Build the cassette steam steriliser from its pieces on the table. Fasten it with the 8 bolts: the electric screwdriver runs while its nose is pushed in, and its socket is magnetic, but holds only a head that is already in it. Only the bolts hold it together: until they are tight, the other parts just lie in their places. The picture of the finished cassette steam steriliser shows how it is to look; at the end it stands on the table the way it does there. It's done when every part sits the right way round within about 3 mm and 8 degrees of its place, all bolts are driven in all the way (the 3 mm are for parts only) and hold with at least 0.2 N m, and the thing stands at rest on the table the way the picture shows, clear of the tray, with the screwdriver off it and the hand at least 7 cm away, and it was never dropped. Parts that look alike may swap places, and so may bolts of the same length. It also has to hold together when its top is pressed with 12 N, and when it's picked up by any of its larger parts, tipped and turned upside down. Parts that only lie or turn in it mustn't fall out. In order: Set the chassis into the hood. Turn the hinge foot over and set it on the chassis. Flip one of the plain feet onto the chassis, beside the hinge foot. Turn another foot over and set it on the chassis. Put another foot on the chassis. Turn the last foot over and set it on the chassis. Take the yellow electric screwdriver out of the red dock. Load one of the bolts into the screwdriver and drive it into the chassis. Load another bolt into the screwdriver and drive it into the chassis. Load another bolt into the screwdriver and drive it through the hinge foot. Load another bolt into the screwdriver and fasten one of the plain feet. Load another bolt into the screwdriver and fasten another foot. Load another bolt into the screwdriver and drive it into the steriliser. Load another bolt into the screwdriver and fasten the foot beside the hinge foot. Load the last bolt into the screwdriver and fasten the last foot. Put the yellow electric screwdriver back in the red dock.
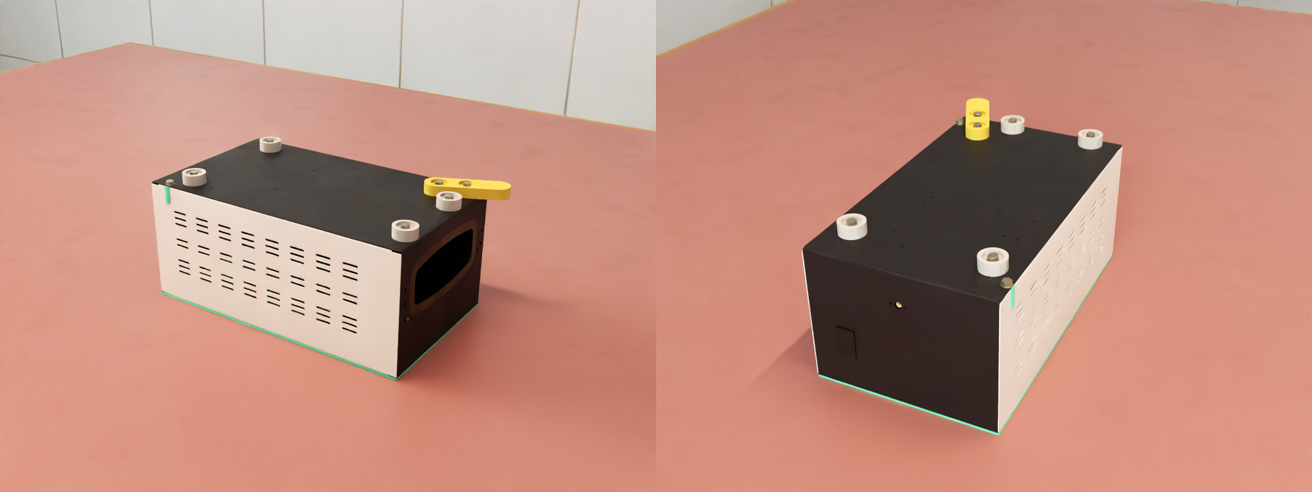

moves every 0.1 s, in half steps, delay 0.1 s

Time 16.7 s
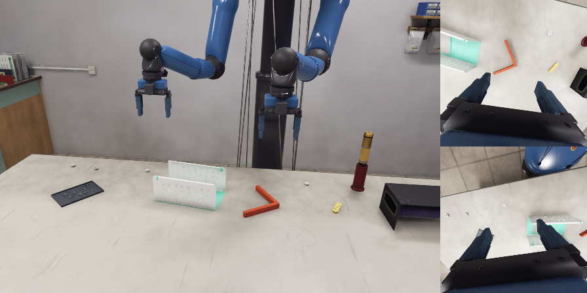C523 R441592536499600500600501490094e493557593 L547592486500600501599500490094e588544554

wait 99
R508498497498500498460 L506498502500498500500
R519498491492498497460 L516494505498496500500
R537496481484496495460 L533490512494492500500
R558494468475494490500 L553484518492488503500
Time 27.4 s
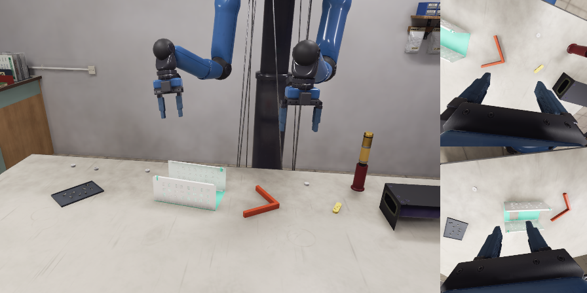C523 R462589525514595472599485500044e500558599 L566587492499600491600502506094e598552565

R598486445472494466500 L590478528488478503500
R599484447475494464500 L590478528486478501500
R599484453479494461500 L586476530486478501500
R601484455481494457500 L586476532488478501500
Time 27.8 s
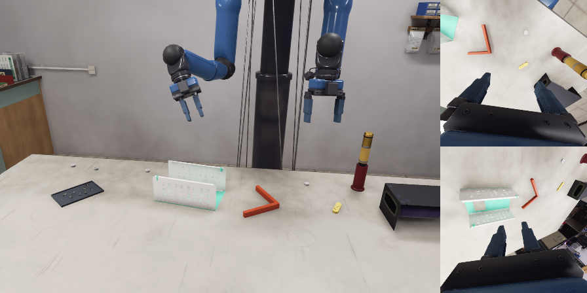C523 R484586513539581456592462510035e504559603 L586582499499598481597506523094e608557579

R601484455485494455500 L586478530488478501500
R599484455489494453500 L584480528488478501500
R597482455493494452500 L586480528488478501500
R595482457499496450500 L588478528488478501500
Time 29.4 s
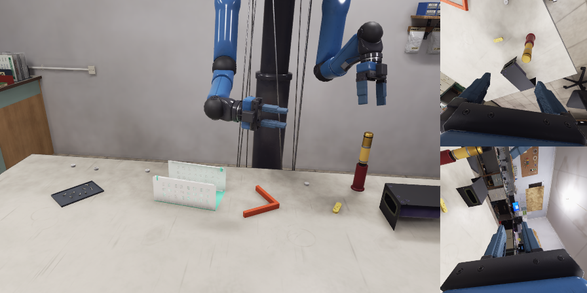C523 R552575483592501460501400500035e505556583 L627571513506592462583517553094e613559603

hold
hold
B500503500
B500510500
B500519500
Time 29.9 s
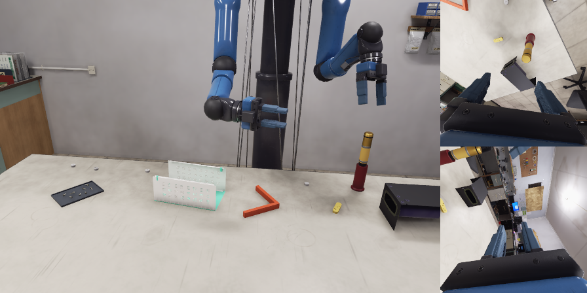C523 R552575483592500461500400500035e505555583 L628571513506592462583517553094e614559603

B500528500
B499535500
B499542500
B500547500
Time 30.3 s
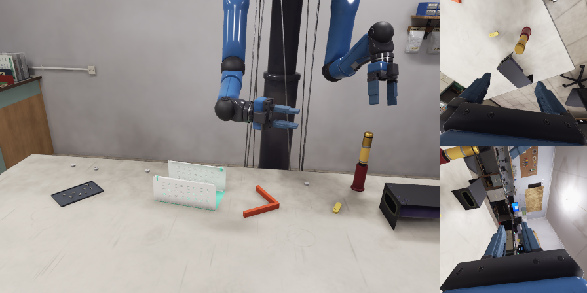C523 R563575482592500461500400500035e517555582 L639571512506592461583517553094e625559602

B500550499
B499552499
R498500500 L498500500 B499554500
B499554500
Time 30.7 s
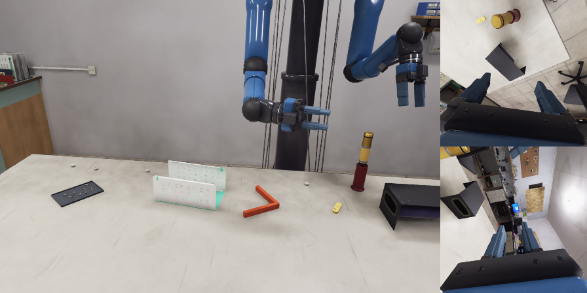C523 R585575480592500460500400500035e539555580 L661571509506592462583517553094e647559600

B499552500
B500550500
B500545500
B500539500
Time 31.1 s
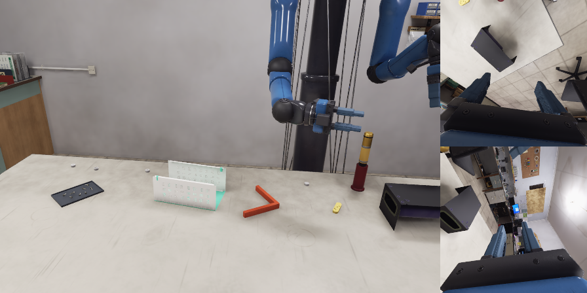C523 R609575478592501460501400500035e562555578 L685571508506592461583517553094e671559598

B499533500
B500526499
B500517499
B500508500
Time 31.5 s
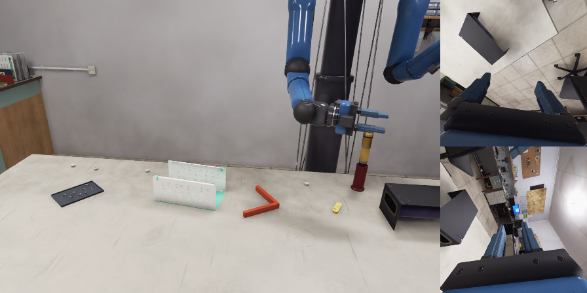C523 R624575476592501460501400500035e577555577 L700571506505592462583517553094e686559596

hold
hold
hold
hold
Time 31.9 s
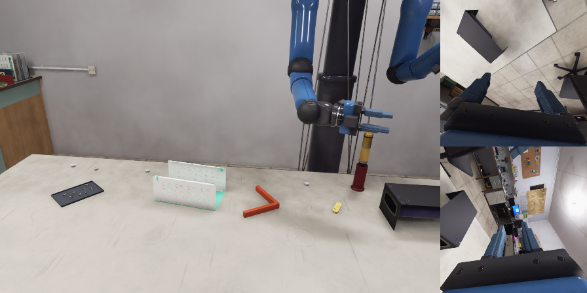C523 R626575476592500460501400500035e579555577 L702571506506592461583517553094e688559596

hold
hold
hold
hold
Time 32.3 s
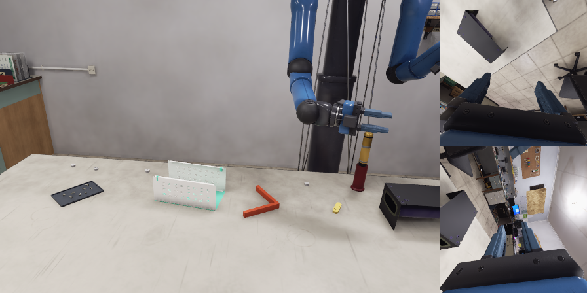C523 R626575476592501460501400500035e579555577 L702571506506592461583517553094e688559596

hold
hold
hold
R502504500 L502504500
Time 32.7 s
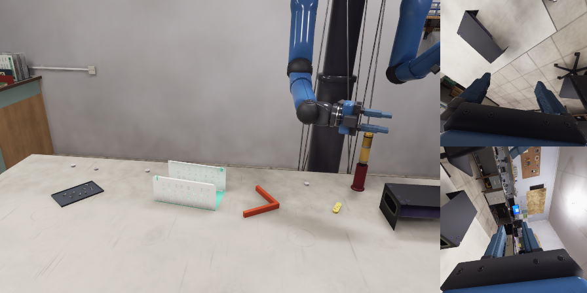C523 R626575476592500460500400500035e579555577 L701571506506592461583517553094e688559596

R502514500e500514500 L502514500e500514500
R500524500e500528502 L500526500e500528498
R498534500e500538502 L498534500e500538498
R498542500e500544500 L498540500e500544498
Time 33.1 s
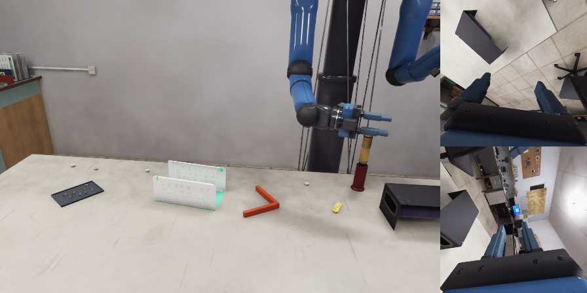C523 R626578476592501460501400500035e579558577 L702575506506592462583517553094e688562596

R500550500e500554500 L500550500e500554498
R502556500e500562500 L500558500e500562498
R502562500e500572502 L500562502e500572496
R500568500e500584502 L500568502e502584494
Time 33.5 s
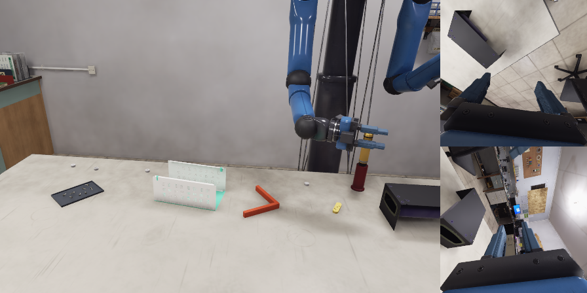C523 R626589476592500460500400500035e579568576 L702586506506592462583517553094e688571597

R498570500e500596504 L500570502e501596490
R498570498e500608506 L500570502e503608486
R500568498e501620508 L500568502e503618482
R500566498e501628510 L500566504e502628478
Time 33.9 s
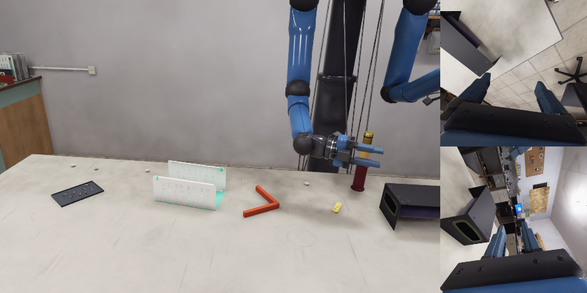C523 R626605477591501459501400500035e579578575 L702601506505593463583516553094e687581599

R500564498e501636512 L500562504e504634476
R500556496e501640512 L498556504e504638472
R500548496e501640514 L498548504e504638470
R500540496e501636514 L500540504e506634470
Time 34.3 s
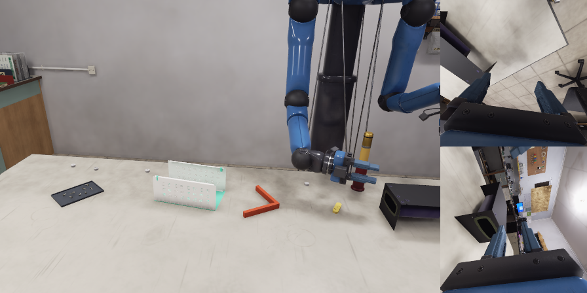C523 R626619477591501458501400500035e579588575 L702615505505593464583516553094e687591600

R500532496e501626516 L500532504e506624468
R500520496e501612514 L498520504e506610470
R500510496e501592512 L498508504e504592472
Re501572510 Le504570476
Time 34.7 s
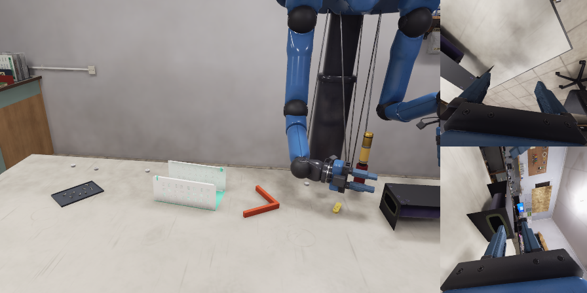C523 R626626477591501459501400500035e579598575 L702622506505593463583516553094e687601599

Re501552508 Le503550480
hold
hold
hold
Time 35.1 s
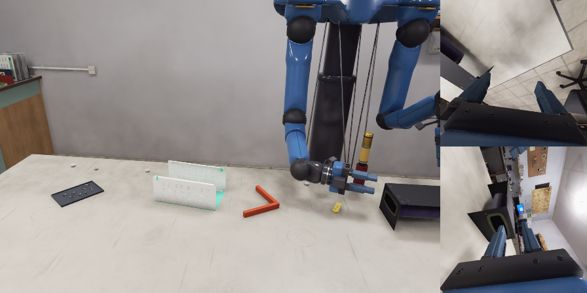C523 R626626476592501460501400500035e579607577 L702622506506592462583517553094e688610596

hold
R500504500 L500502500
R498510498
R498514498
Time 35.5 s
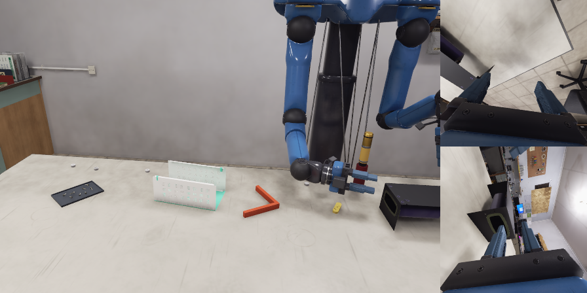C523 R626626476592500460501400500035e579606576 L702622506506592462583517553094e688610597

R498518498
R496516498
R496514498
R498510498
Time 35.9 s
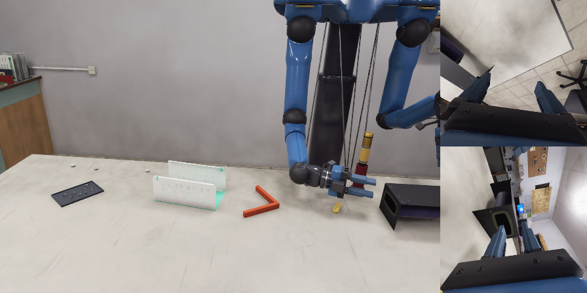C523 R625630476592500460501400500035e579606575 L702623506506592461583517553094e688610597

hold
hold
hold
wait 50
R504498500
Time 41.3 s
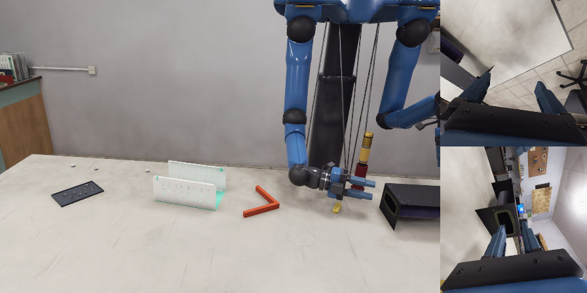C523 R625631476592501460501400500035e579605574 L702623506506592461583517553094e688610597

R512498495
R523498490500498500500
R537498483
R547500479
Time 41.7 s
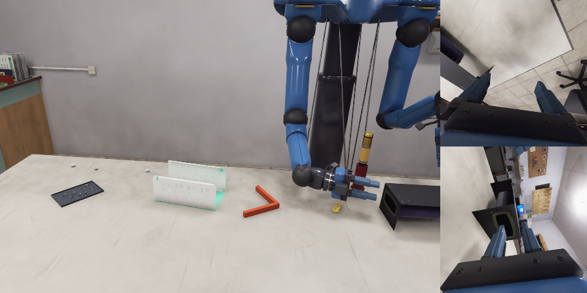C523 R629631474592500461501400500035e579605572 L702623506506592461583517553094e688610597

R551500478500498502500
R549500479
R545500481
R543500485
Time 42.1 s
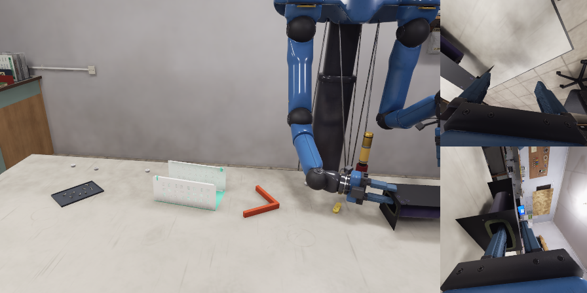C523 R640631469593501462501400500035e582603566 L702623506506592461583517553094e688610597

R539500485
R535500488
R531498488
R523500490
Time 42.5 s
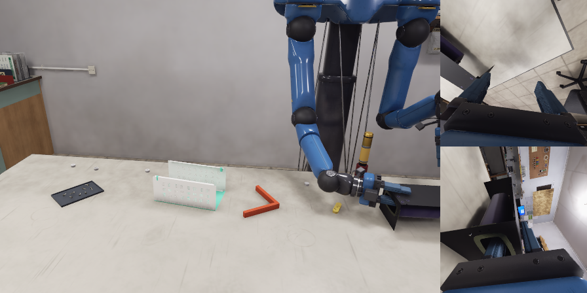C523 R648631466593501462501400500035e586601562 L702623506506592461583517553094e688610597

R518498493
R510500497
hold
R500500500
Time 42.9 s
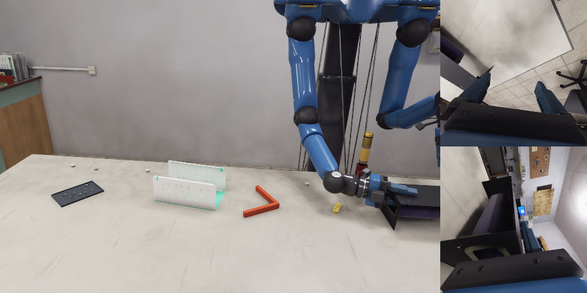C523 R652631465593501462501400500035e587599560 L702623506506592461583517553094e688610597

hold
hold
R500498500502500500466
hold
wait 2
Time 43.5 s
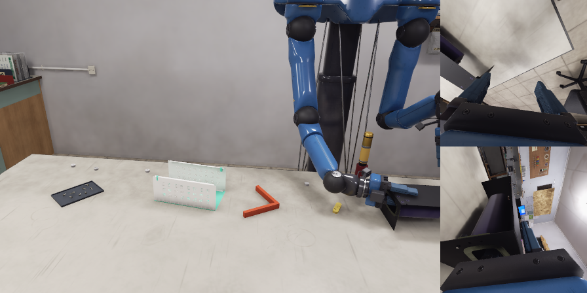C523 R652631465592502462501400499035e587599560 L702623506506592461583517553094e688610597

hold
hold
hold
hold
hold
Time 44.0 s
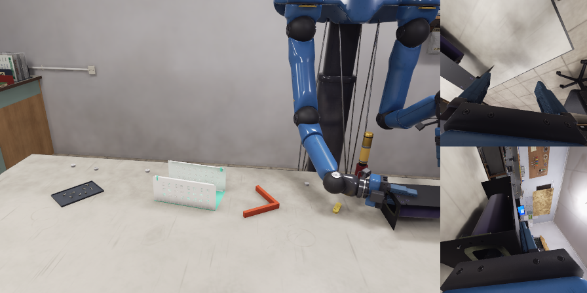C523 R652631465592501462500400499027e587599559 L702623506506592462583517553094e688610597

R500500500500500502500
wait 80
R500498500 L498498500500500500460
R500490500 L490494497498502498460
R498480500 L477488490496506496460
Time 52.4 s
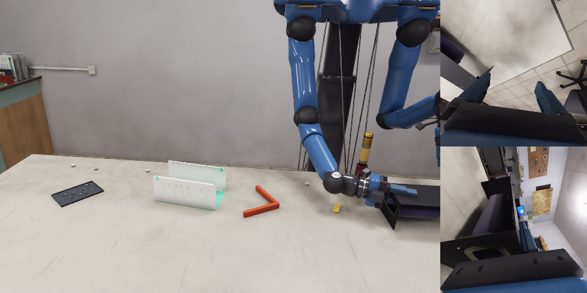C523 R652631465593500462500400500027e587599559 L701623506506592462583517553094e688610597

R492464501 L457478483492512495500
R484446499 L438468476487516493460
R464442502498502496500 L426462475485520493465
R444450508498504496500 L418458474483522491500
